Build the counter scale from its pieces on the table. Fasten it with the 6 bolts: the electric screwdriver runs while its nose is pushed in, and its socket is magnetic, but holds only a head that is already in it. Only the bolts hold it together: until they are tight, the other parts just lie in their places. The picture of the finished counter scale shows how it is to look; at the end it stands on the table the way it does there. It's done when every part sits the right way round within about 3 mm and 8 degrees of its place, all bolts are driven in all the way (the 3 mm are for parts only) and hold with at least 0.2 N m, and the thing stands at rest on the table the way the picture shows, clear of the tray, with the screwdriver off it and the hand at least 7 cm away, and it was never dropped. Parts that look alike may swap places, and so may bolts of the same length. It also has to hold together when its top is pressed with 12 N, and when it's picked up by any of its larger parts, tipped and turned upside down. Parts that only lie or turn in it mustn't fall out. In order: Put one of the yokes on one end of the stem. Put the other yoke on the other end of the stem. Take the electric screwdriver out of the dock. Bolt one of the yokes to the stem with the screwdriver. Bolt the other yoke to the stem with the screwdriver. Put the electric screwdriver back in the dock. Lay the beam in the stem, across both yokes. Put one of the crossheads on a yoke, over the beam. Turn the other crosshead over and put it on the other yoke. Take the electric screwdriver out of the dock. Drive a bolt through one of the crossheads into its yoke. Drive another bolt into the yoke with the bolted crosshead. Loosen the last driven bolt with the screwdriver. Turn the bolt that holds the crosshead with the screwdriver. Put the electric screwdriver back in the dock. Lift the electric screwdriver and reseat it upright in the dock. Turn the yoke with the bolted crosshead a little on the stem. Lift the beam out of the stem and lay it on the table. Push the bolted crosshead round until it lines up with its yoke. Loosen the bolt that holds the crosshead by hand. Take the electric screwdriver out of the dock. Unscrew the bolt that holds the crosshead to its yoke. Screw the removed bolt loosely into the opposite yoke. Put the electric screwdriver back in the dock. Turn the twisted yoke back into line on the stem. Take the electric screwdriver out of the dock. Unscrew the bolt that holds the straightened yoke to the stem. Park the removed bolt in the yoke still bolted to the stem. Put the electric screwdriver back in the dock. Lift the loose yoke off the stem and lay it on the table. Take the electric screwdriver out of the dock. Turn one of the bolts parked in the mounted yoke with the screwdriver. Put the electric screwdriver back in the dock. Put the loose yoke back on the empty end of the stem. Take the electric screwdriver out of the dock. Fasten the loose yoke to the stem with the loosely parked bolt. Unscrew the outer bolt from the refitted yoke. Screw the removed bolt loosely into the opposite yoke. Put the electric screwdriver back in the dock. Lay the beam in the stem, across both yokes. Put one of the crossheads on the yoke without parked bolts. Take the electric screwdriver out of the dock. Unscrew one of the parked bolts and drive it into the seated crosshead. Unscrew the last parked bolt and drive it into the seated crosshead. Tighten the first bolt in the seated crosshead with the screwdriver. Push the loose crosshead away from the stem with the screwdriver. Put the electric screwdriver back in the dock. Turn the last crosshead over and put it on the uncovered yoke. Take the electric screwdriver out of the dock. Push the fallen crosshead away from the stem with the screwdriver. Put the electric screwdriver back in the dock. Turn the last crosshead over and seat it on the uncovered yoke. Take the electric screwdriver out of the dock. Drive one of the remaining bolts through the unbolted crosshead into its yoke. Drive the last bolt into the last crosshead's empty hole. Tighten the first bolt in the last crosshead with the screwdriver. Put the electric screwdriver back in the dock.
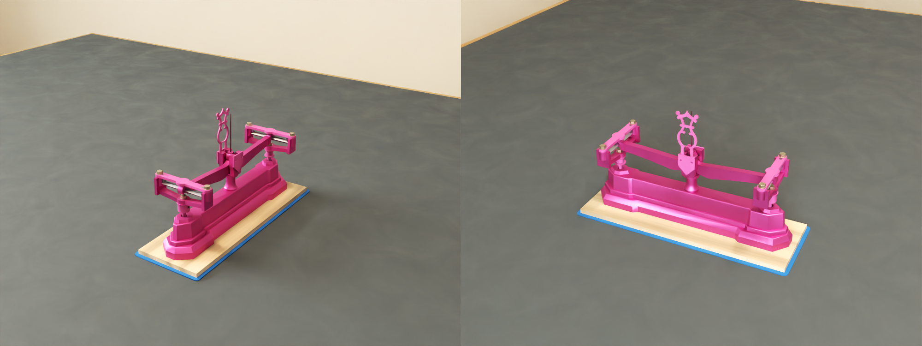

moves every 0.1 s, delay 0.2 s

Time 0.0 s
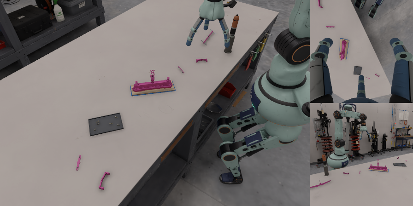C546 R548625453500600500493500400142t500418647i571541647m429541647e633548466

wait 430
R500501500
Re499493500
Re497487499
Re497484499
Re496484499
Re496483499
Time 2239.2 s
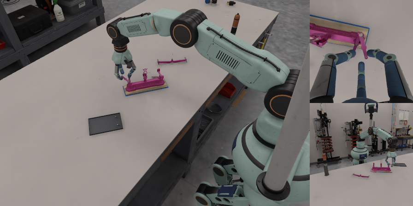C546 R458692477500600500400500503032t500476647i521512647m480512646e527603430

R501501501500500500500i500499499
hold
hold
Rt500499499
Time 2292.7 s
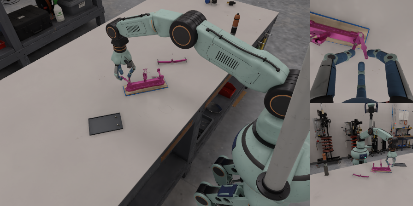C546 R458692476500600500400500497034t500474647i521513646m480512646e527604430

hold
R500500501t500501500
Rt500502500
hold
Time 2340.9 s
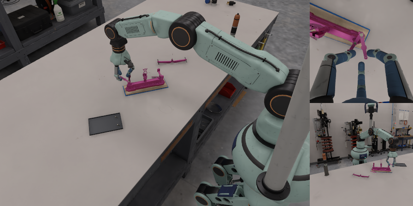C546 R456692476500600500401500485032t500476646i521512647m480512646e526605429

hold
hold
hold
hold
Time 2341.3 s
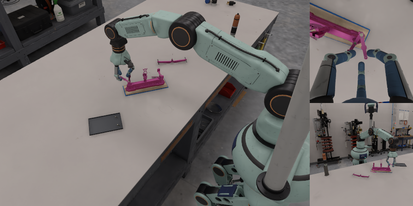C546 R456692476500600500401500485032t500476646i521512647m480512646e526605429

hold
hold
R500500500500501500500
hold
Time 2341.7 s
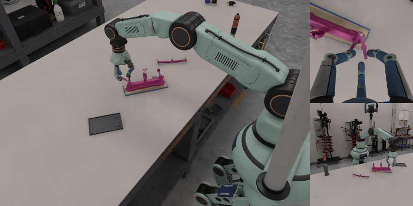C546 R456692476500600500401500485032t500476646i521512647m480512646e526605429

R501500501500501500500
R501500501500502500500
hold
R500500500
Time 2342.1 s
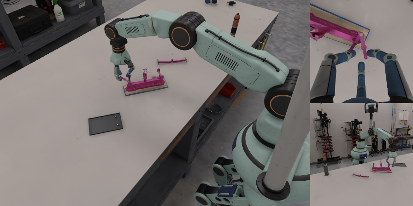C546 R457692476500600500401500486032t500476646i521512647m480512646e526605429

hold
hold
hold
hold
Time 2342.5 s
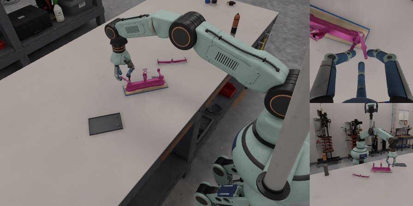C546 R457692476500600500401500487032t500476646i521512647m480512646e526605429

hold
hold
hold
hold
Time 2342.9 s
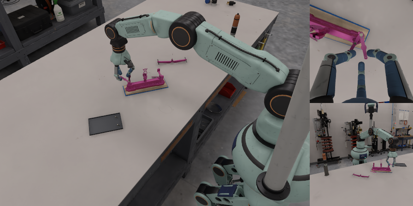C546 R457692476500600500401500487032t500476646i521512647m480512646e526605429

hold
hold
hold
hold
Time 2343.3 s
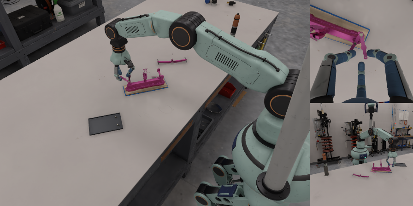C546 R457692476500600500401500487032t500476646i521512647m480512646e526605429

hold
hold
hold
hold
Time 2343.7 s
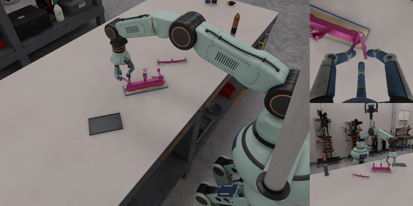C546 R457692476500600500401500487032t500476646i521512647m480512646e526605429

hold
hold
hold
hold
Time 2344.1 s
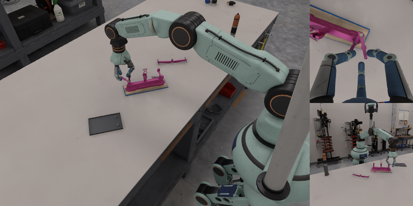C546 R457692476500600500401500487032t500476646i521512647m480512646e526605429

hold
R501500500500501500500
R501500501500502500500
hold
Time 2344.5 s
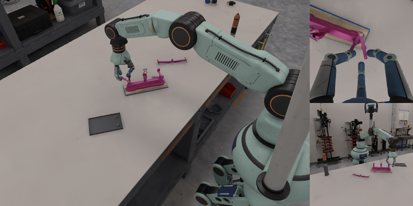C546 R457692476500600500401500487032t500476646i521512647m480512646e526605429

Rt500500501
hold
hold
R500500500t500499500
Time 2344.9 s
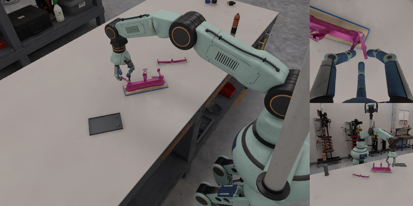C546 R457692476500600500401500489031t500477646i521512647m480512646e526605429

hold
hold
Rt500498500
hold
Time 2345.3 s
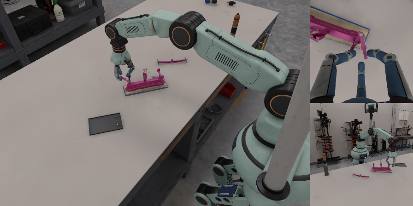C546 R457692476500600500401500489031t500477646i521512647m480512646e526605429

hold
Rt500499501
hold
hold
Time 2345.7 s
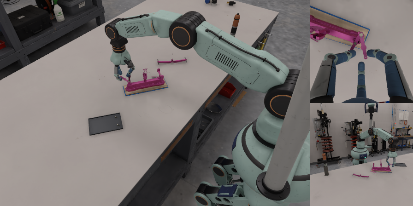C546 R457692476500600500401500489032t500476646i521512647m480512646e526605429

hold
hold
hold
Rt500498500
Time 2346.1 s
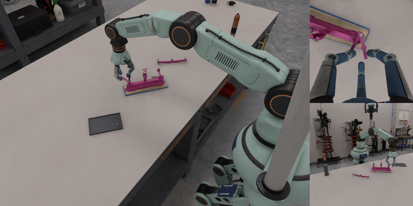C546 R457692476500600500401500489032t500476647i521512647m480512646e526605429

hold
hold
hold
hold
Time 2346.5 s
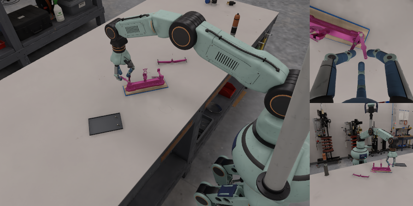C546 R457692476500600500401500489032t500476646i521512647m480512646e526605429

hold
hold
hold
R501500501500501500500t500498501
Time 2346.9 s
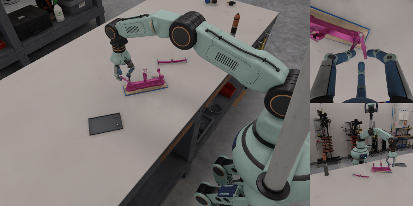C546 R457692476500600500401500489032t500476646i521512647m480512646e526605429

hold
R501500501500501500500t500498501
R500501501500501500500
hold
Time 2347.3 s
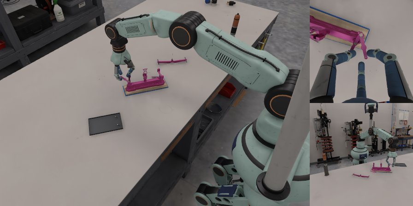C546 R457692476500600500400500490031t500476646i521512647m480512646e526605429

hold
hold
hold
hold
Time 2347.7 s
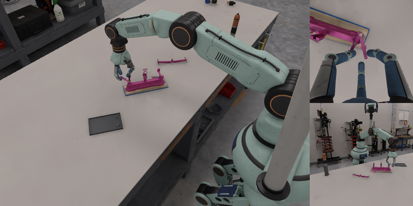C546 R457692476500600500400500491031t500476646i521512647m480512646e526605429

hold
hold
hold
Rt500497501
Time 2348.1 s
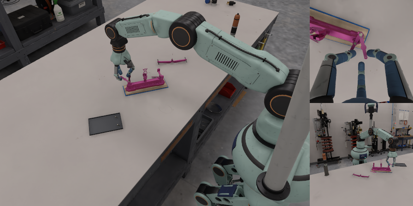C546 R457692476500600500400500491031t500476646i521512647m480512646e526605429

hold
hold
hold
hold
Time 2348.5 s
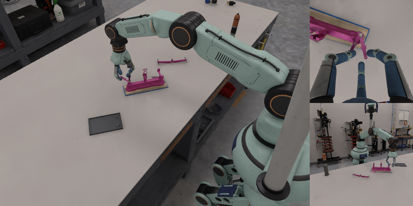C546 R457692476500600500400500491032t500476647i521512647m480512646e526605429

hold
hold
hold
hold
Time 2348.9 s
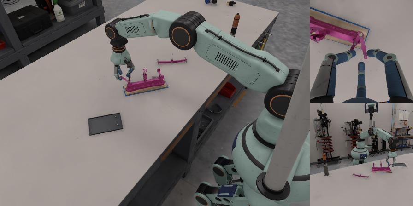C546 R457692476500600500400500491032t500476647i521512647m480512646e526605429

hold
hold
hold
hold
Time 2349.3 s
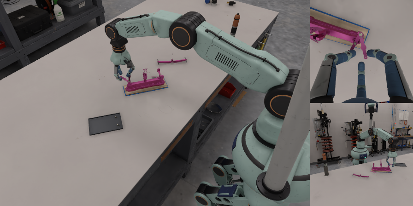C546 R457692476500600500400500491032t500476647i521512647m480512646e526605429

R501500501500501501500
hold
R502500501500501500500
Rt500496501
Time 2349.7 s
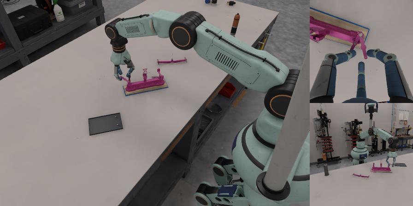C546 R457692476500600500400500492031t500476647i521512647m480512646e526604429

R501500501500501500500
hold
hold
hold
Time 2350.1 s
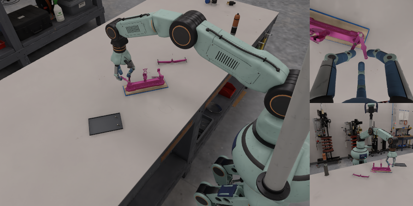C546 R457692476500600500400500493032t500476647i521512647m480512646e526604429

hold
Rt500497501
hold
hold
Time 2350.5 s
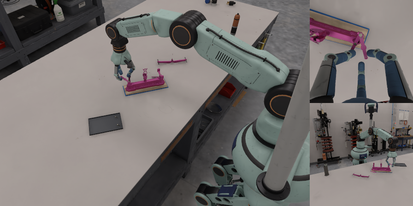C546 R457692476500600500400500493032t500476647i521512647m480512646e526604429

hold
Rt500498501
hold
hold
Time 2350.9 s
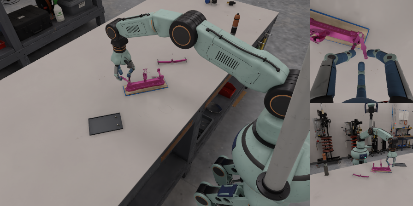C546 R457692476500600500400500493032t500476647i521512647m480512646e526604429

hold
hold
hold
hold
